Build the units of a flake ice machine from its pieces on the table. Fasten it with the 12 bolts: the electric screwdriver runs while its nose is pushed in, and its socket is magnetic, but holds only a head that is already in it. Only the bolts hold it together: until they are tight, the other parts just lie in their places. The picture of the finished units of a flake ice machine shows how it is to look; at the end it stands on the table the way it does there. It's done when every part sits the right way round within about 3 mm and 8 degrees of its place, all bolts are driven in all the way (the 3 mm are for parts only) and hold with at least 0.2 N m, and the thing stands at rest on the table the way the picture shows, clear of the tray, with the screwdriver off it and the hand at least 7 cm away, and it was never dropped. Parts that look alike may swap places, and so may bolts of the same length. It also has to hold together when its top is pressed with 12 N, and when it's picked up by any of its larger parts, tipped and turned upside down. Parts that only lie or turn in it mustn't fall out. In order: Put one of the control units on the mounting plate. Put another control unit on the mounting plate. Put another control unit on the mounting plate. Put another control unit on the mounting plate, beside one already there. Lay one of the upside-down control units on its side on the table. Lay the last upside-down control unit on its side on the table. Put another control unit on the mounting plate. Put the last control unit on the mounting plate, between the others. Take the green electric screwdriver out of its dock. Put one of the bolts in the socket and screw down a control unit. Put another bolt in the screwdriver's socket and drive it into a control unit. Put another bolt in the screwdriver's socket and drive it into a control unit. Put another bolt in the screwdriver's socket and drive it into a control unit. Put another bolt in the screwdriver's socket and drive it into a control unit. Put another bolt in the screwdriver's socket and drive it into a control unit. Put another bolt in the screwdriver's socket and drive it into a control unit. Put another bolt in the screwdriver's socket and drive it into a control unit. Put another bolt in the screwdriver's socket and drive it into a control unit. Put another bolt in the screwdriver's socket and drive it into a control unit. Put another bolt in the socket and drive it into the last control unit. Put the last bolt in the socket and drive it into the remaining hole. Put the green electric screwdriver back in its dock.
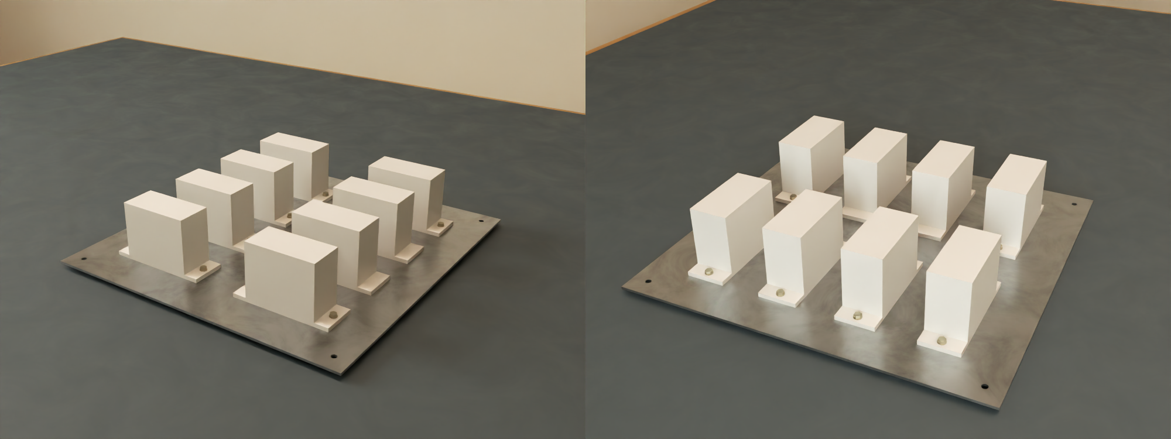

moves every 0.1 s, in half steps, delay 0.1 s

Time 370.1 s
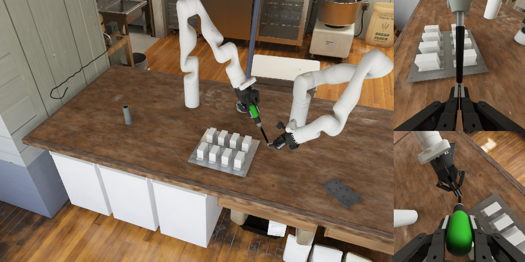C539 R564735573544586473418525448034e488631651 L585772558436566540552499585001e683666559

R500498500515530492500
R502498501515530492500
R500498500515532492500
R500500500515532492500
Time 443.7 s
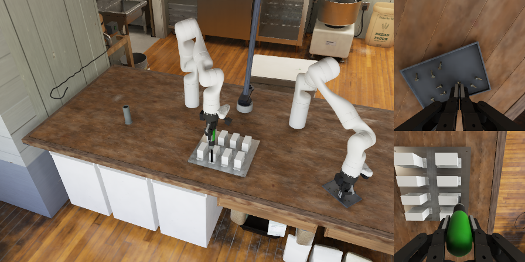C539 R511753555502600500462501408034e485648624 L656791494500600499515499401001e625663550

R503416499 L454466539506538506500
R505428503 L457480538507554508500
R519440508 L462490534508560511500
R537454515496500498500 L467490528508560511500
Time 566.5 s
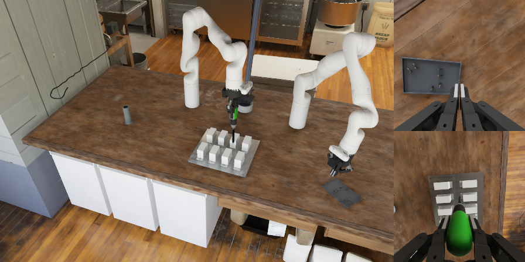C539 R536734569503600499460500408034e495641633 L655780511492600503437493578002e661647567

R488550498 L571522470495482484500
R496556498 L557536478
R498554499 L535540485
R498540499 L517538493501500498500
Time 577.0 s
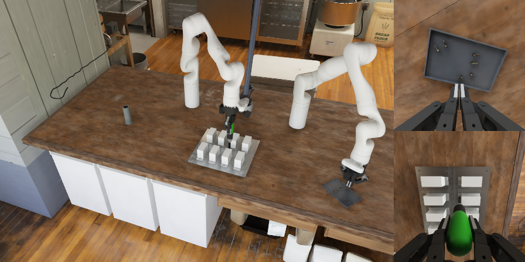C539 R534754567502600500462501408034e495645628 L668790505499600501431499572002e663654560

R500512500
hold
hold
hold
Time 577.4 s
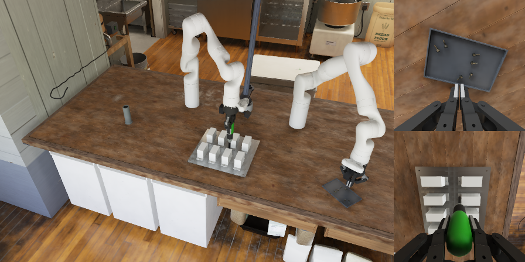C539 R534754567502600500462501408034e495645627 L668790505499600501431499572002e663654560

hold
hold
R499512502
hold
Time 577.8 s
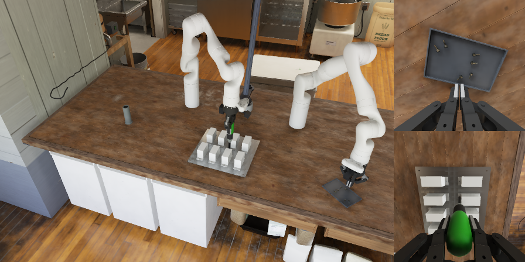C539 R534754567502600500462501408034e495645627 L668790505499600501431499572002e663654560

hold
R500512500
hold
hold
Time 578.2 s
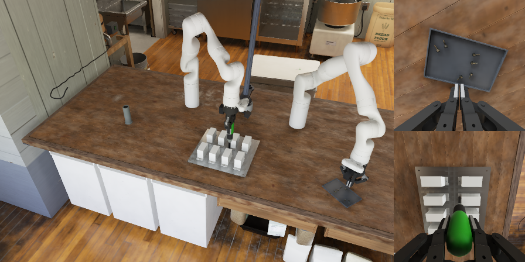C539 R534754567502600500462501408034e495645627 L668790505499600501431499572002e663654560

hold
hold
R499512502
hold
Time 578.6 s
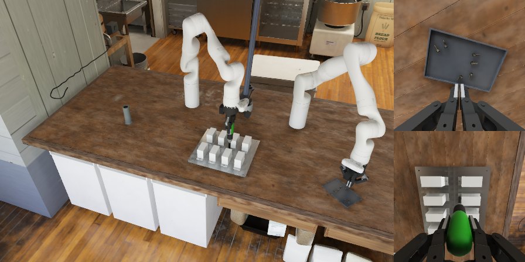C539 R534754567502600500462501408034e495645627 L668790505499600501431499572002e663654560

hold
R500512500
hold
hold
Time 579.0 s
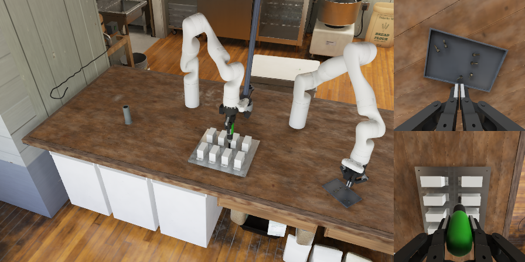C539 R534755567502600500462501408034e495645627 L668790505499600501431499572002e663654560

hold
hold
R499512502
hold
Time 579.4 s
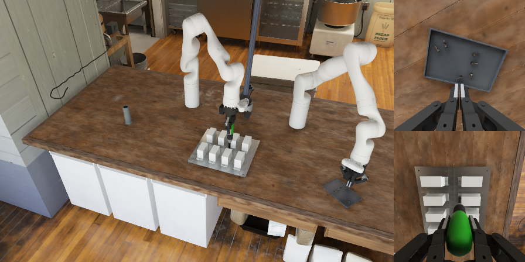C539 R534755567502600500462501408034e495645627 L668790505499600501431499572002e663654560

hold
L500506500
R500512500 L498512499
L497518501
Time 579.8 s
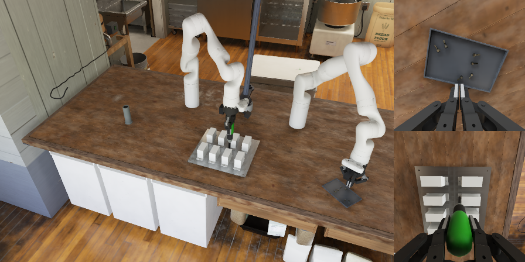C539 R534755567502600500462501408034e495645627 L668791505499600501431499572002e663655559

L497518501
L495512497
L491504491
L487500486498502499500
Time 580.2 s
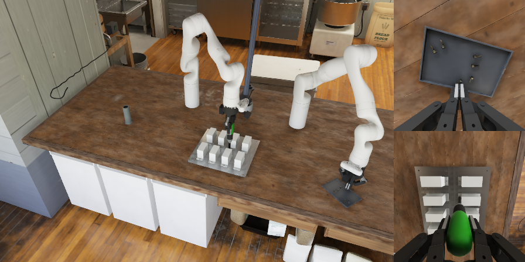C539 R534755567502600500462501408034e495645627 L666794504499600501431499572002e662656558

L486502488
L486500488
L488500489
L490498493
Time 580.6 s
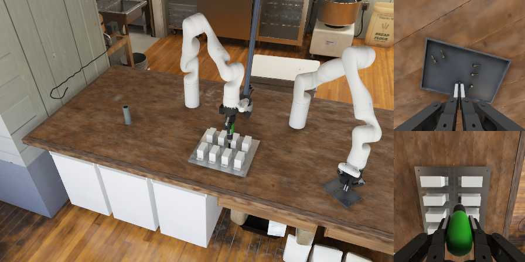C539 R534755567502600500462501408034e495645627 L664794502500600500431500573002e660657557

L496498495
L501494498500504500500
L503488499500510500500
L503486499500522500500
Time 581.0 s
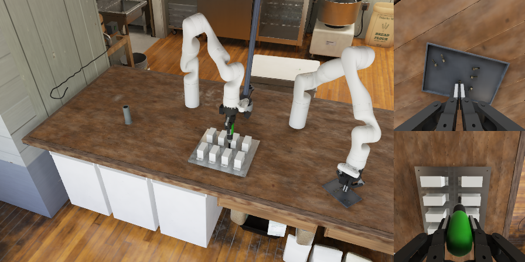C539 R534755567502600500462501408034e495645627 L663792502500600501434500575002e660657557

L503490499500532500507
L502496501500536500500
L503496499500534500500
R499514502 L501496498500528500500
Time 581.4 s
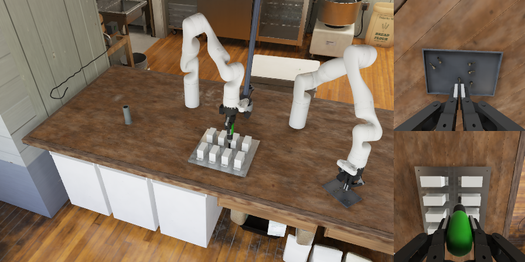C539 R534755567502600500462501408034e495645627 L664791502500600500454500589007e663656558

L501498498500522500500
L502500501502514501500
hold
hold
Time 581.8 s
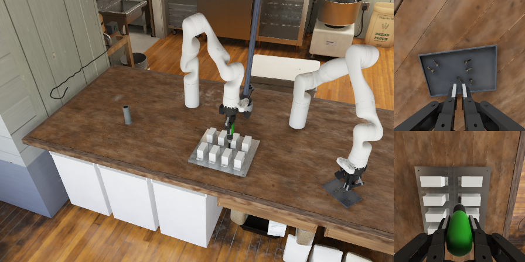C539 R534755567502600500462501408034e495645627 L664790502500600501464499593008e665657558

hold
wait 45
L500500500500498500500
L498502499500488500500
L498504499500476500500
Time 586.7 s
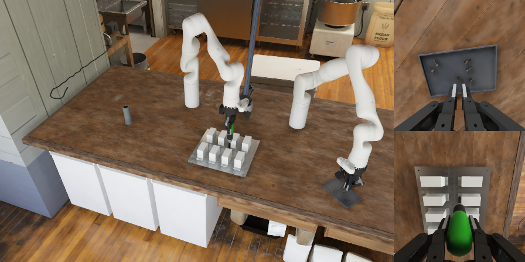C539 R534755567502600500462501408034e495645627 L664791502500600501462499593008e665657558

L498506499500470500500
L501508503500470500500
L498510504500470500500
L496512503500472500500
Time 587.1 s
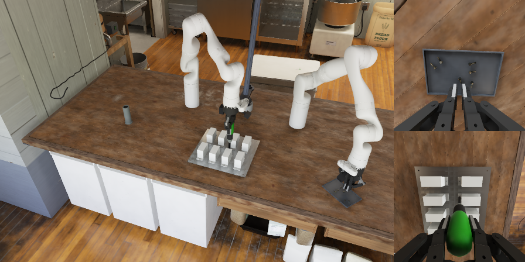C539 R534755567502600500462501408034e495645627 L664792501500600501444499583008e662657557

L496512503500482500500
L501512503
L502510501
L500508500
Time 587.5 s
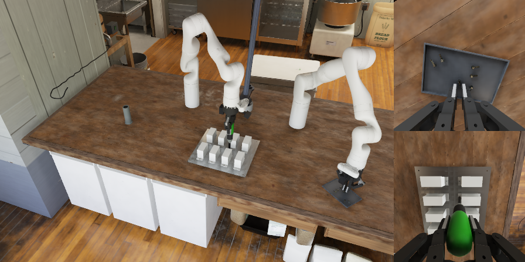C539 R534755567502600500462501408034e495645627 L663794502499600501435499576008e661658556

L499506502
hold
L499506502
L499506502500500500495
hold
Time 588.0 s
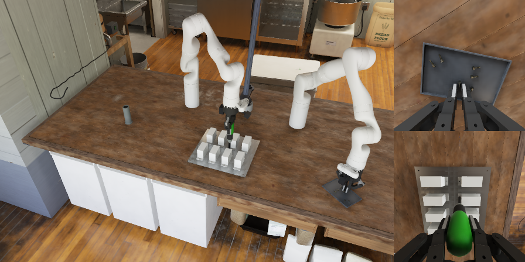C539 R534755567502600500462501408034e495645627 L663795502500600501435499576008e661658556

hold
L500502500
hold
hold
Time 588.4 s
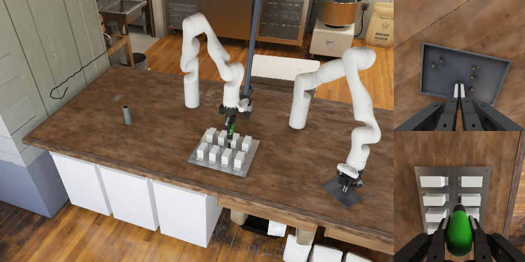C539 R534755567502600500462501408034e495645627 L663795502499600501435499576001e661658556

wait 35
R500508500 L500496500
R499494502 L499482502
R499476502 L490470506500502500500
R501452503 L471456516501504503500
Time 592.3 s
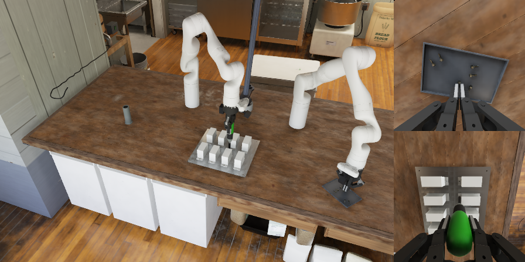C539 R534753567502600499462500408034e494645628 L663791502499600500435499576001e661656558

R503424499 L451458533503510506500
R505416498 L434466544507524513500
R507432504501500498500 L425480555511536522500
R523444508498500495500 L423484556512542529500
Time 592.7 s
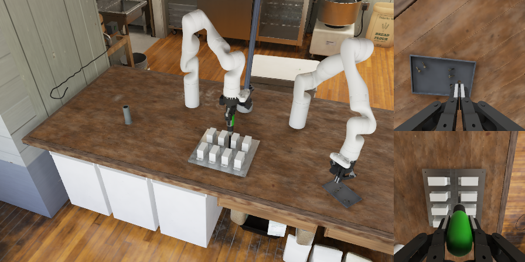C539 R535739568502600500462501408034e494642632 L650785511491599506449491585001e661651563

R538460509492500489500 L424480553511546535500
R549478510488498480500 L423484556510548537500
R549488510483500473500 L423486556507548538500
R549494510482500470500 L421484555503546540500
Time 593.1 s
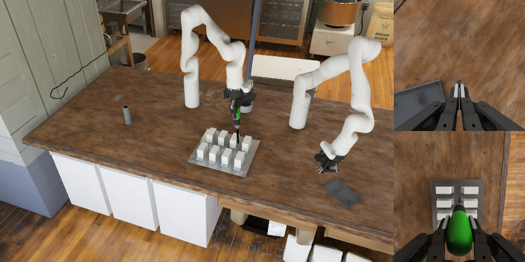C539 R544734570515599492462498408034e491637639 L634781523472594518484477596001e671652565

R552494512482500470500 L423482556503546542500
R548494512482500470500 L424482557500544543500
R544496512482502470500 L422484558498542546500
R544494510483500473500 L421482560495540547500
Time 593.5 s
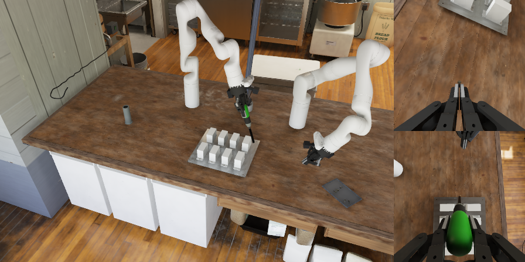C539 R554733572535592479461494408034e485632648 L618777535453583529522479595001e682659564

R542492511486500479500 L422482558492538545500e550548488
R532492508493500487500 L420482557491534543500
R520496506497500494500 L422486554492528536500
R510498503 L422488554496516525500
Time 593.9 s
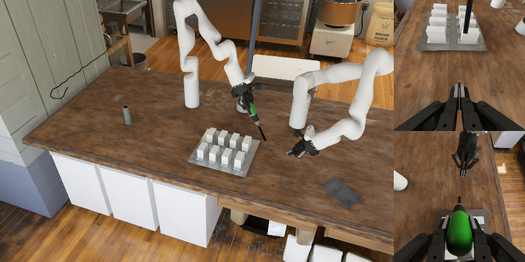C539 R561733573544586474460492409034e484631651 L602774547439569538549495587001e691668562

L425490551497508514500
L435492542
L447496531
L464500521
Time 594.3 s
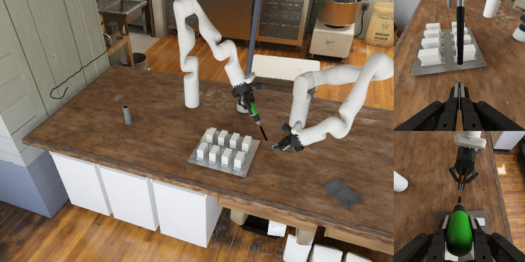C539 R562733574544586474460492409034e484631651 L588772556436566540552499585001e688669559

L479502514
L493500505
hold
L500500500
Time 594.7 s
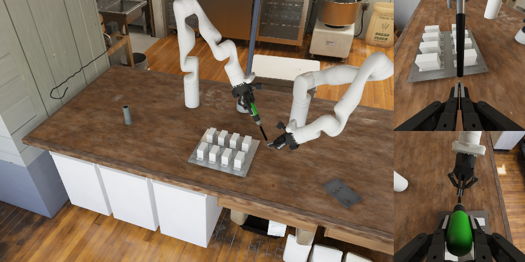C539 R562733574544586474460492409034e484631651 L585772558436566540552499585001e686669558

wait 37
R503502499
R504504497
R506508497
R505508496 L500498500
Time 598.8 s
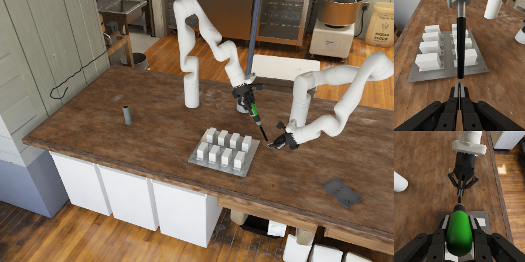C539 R562734573544586474460492409034e484631650 L585772558436566540552499585001e686669558

R505510496
R503508495
R504506497504508497500
R503504499510518494500
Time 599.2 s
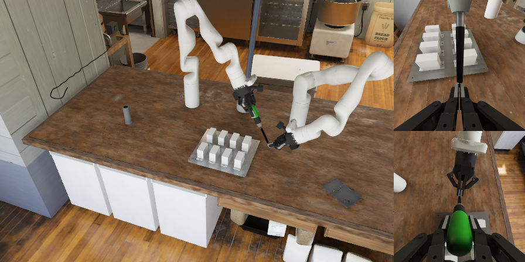C539 R563735572544586474459493409034e485632648 L585772557436566540552499585001e686669558

R502502501514528491500
R499500502515530490500
R501500503515532490500
R500500500515532490500
